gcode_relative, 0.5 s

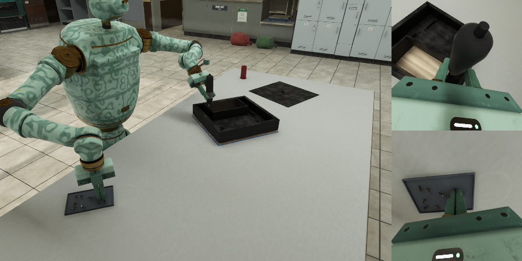R 479 -481 775, 0 0 -100, 59 81 0, 2. L 549 173 904, 71 -22 -67, -29 -96 0, 35. Base. Camera 1085 -910 1407, -43 75 -50, 87 49 0

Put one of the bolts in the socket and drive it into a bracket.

T1 G91 G1 X0.0 Y0.0 Z0.0 A0.0 B0.0 C0.0 S0.0
T2 G91 G1 X0.5 Y0.1 Z-0.2 A0.0 B0.0 C0.0 S0.0
